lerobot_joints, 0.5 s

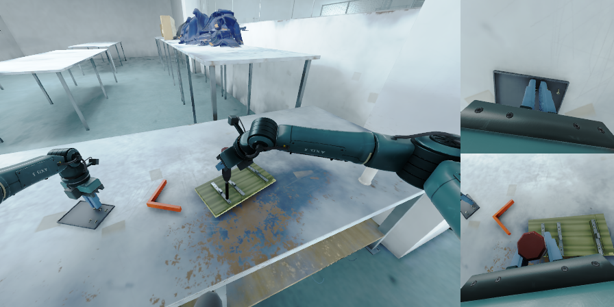R joints 87 34 -89 101 -114 55 35, 557 -34 949, 50 40 -77, 63 -78 0, 30. L joints 80 39 -104 38 -79 72 -22, 584 442 779, 0 0 -100, -33 -94 0, 9. Torso joints 353. Base. Camera 117 -9 1299, 82 -8 -57, -10 -99 0
{"right_j1.pos": 86.6, "right_j2.pos": 34.0, "right_j3.pos": -89.4, "right_j4.pos": 101.0, "right_j5.pos": -114.5, "right_j6.pos": 55.0, "right_j7.pos": 34.9, "right_grip.pos": 27, "left_j1.pos": 79.7, "left_j2.pos": 39.2, "left_j3.pos": -103.6, "left_j4.pos": 37.8, "left_j5.pos": -79.1, "left_j6.pos": 71.5, "left_j7.pos": -21.5, "left_grip.pos": 8, "t1.pos": 353.5, "forward.pos": 0.0, "left.pos": 0.0, "turn_left.pos": 0.0}

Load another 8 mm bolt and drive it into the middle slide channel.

{"right_j1.pos": 86.3, "right_j2.pos": 33.9, "right_j3.pos": -89.5, "right_j4.pos": 101.2, "right_j5.pos": -115.1, "right_j6.pos": 54.9, "right_j7.pos": 35.3, "right_grip.pos": 1, "left_j1.pos": 79.4, "left_j2.pos": 39.1, "left_j3.pos": -103.5, "left_j4.pos": 37.5, "left_j5.pos": -79.1, "left_j6.pos": 71.2, "left_j7.pos": -21.6, "left_grip.pos": 9, "t1.pos": 353.5, "forward.pos": 0.0, "left.pos": 0.1, "turn_left.pos": 0.0}
